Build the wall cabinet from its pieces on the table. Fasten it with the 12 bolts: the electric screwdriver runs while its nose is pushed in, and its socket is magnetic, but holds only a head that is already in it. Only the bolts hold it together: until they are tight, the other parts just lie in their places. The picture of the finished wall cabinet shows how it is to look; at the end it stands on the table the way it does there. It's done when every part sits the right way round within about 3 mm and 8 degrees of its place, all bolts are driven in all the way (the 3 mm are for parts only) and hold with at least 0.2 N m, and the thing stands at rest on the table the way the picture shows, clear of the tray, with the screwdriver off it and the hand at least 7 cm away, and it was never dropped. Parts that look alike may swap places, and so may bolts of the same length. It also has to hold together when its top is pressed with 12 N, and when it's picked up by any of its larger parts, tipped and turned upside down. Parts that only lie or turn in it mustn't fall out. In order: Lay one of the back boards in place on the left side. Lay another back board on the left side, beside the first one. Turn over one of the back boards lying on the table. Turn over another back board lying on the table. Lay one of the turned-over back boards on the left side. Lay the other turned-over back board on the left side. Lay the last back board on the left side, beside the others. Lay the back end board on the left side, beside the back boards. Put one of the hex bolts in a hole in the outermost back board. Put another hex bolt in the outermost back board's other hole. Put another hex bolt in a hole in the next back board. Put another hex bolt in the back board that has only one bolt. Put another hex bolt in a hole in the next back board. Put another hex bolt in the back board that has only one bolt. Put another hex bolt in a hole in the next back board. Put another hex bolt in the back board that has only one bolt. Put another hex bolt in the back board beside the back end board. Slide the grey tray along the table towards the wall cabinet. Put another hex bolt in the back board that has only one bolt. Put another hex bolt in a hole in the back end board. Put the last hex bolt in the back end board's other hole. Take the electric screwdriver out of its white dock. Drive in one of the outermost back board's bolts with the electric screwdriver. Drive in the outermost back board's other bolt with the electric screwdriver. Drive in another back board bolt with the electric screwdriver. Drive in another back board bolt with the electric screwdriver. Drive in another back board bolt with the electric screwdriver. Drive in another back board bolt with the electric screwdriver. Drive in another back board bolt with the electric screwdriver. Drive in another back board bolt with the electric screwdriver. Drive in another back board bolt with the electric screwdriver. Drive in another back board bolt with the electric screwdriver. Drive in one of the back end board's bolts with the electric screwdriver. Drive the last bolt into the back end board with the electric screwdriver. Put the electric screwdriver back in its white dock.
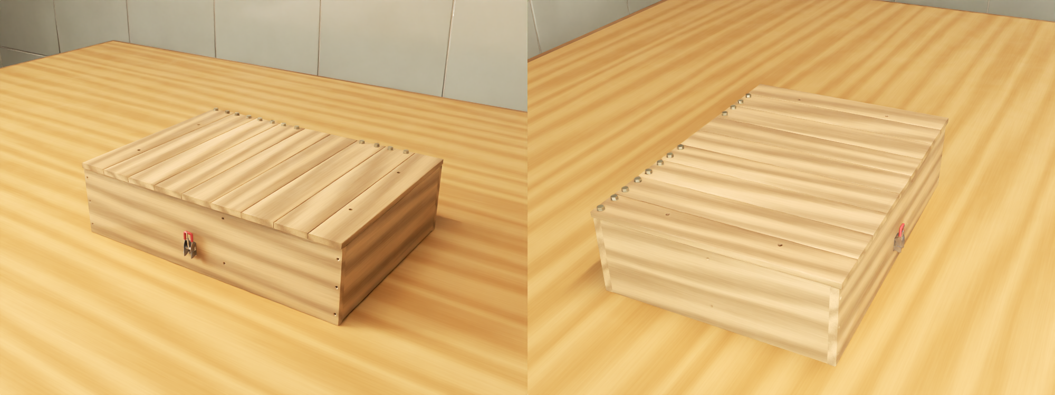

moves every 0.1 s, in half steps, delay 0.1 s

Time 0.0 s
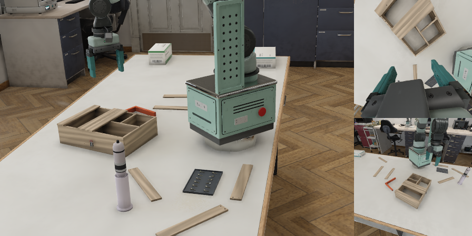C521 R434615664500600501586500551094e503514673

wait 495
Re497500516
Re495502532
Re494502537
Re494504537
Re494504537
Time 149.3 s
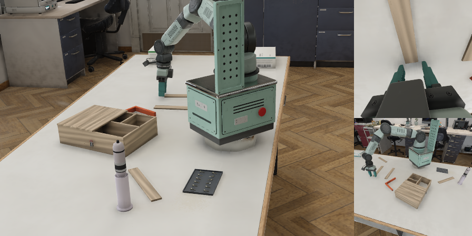C521 R474686813490599501489500401050e525578767

R516488501500454498500
R520492499500442498500
R521494497500436498500
R521496495500430498500
R523496496500430498500
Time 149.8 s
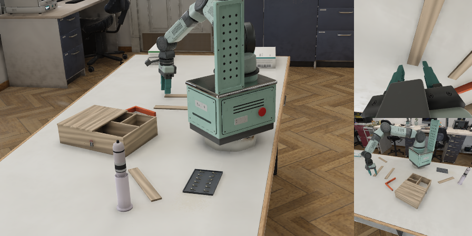C521 R479684813492600497537500407050e531578768

R523496496500430498500e528506505
R523494496502430498500
R521492495502432498500
R521492495500434498500
R521494495500436498500e522502502
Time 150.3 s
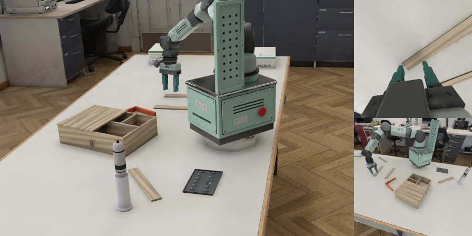C521 R485682812497600495585500447050e537578769

R521496495502432498500
R521496495502432500500
R523494496502430500500
R523494496502430500500e528498501
R521496495502430500500
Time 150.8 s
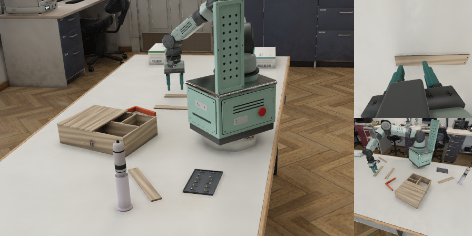C521 R490681810500600495600500501050e543578770

R521496495502432500500
R523494498502432500500
R525492498502428500500e533498499
R525492496502430500500
R525492496502430502500
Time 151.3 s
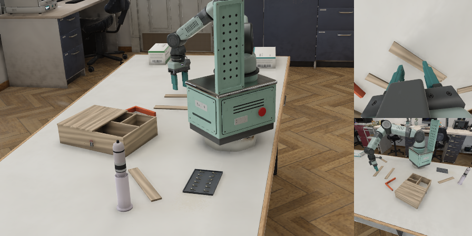C521 R496679810502600498579500561050e550577769

R525492496502430502500e537500496
R523494496502436502500
R519496497500444502500
R512496498500454502500
R508498499500470500500
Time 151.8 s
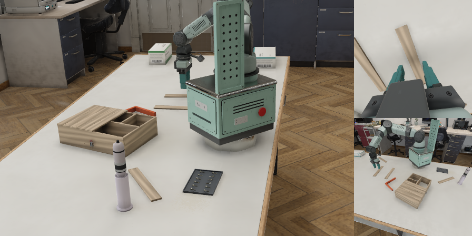C521 R503677809500600500526500596050e559576769

R504500499500484500500
R502500498500494500500
hold
hold
hold
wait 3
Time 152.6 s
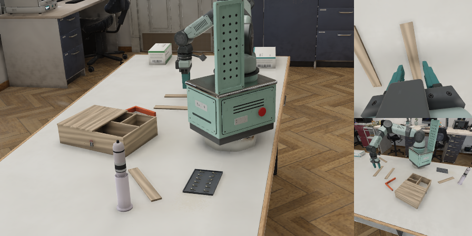C521 R504677808500600500516500599050e561576768

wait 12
R500502500500500500494
R502510502
R504520501
R506532501
R506540501e501530504
R504540501
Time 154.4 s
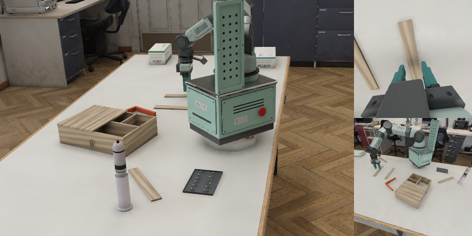C521 R504682809500600500516500599044e561579769

R504534501
R500522500
R500512500
hold
R500502500
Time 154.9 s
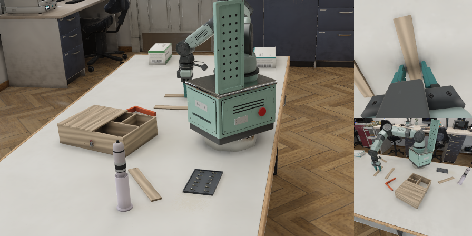C521 R505689809500600500516500599044e560584770

hold
hold
hold
R500500500500500500483
hold
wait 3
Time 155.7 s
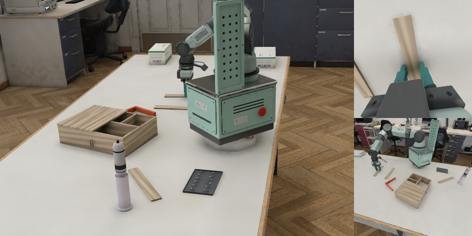C521 R505689809500600500516500599034e560584770

hold
R500500500500500500492
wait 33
R500498500
R500496500
R498490500
R496484497
R492478487500506500500
R483474471500514500500
R470472450500524500500e489464494
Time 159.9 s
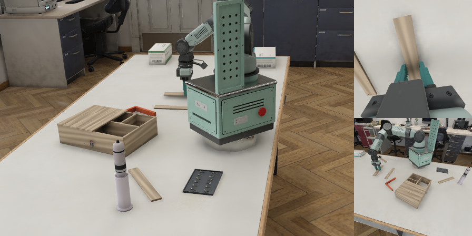C521 R504686807500600501517499598034e560581769

R455466430500534500500
R447466416500540500500
R442470411498542500500e457454491
R442474409498542500500
R444474408498544500500
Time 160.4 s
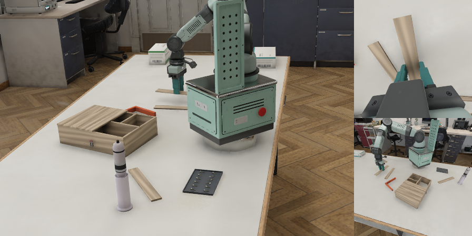C521 R492678789500600501546499589034e553569767

R448476408500544500500e450460486
R444476408500542500500
R440474407498542500500
R442472409498544500500e437466477
R442472407500546502500
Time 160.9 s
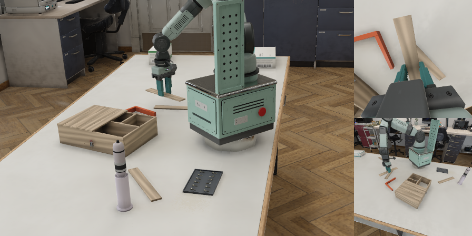C521 R477671765501600501576499564034e538558763

R444472408500544502500
R443470405498546500500e433468465
R444470408498546500500
R446472412500542500500e437476461
R443472414500542500500
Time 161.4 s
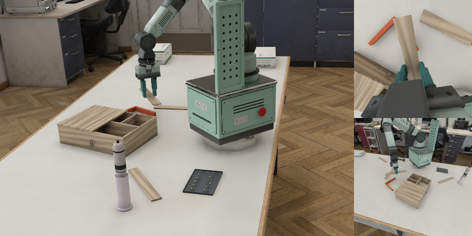C521 R462663740500600500596500527034e520548754

R444474412500542500500
R444478410500544500500e435484451
R444478410500544500500
R444476410500542500500
R444476408500542502500e442490444
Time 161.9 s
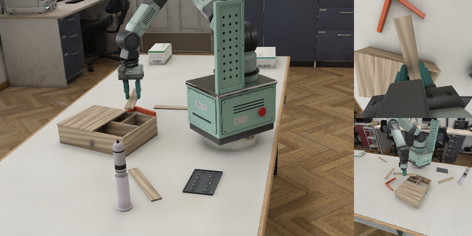C521 R447657716500600501599500488034e502543741

R448476408500542502500
R455490418498538500500
R461508431500532500500
R473532453500522500500e456524470
R484550471500512502500
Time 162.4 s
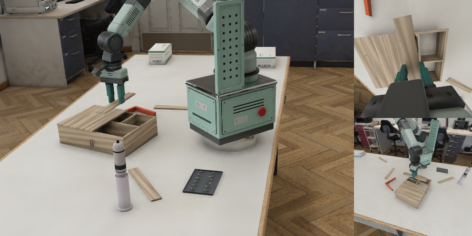C521 R435653695500600500590500456034e488542726

R492554487500506502500e465522476
R497546495e473510469
R498530500e482502475
R500518500
Re496498489
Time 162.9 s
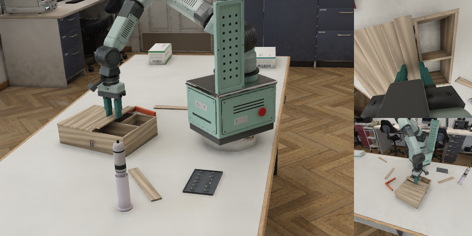C521 R432665690500600500586500449034e479547720

R500502500
hold
hold
hold
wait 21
R498502500e495498491
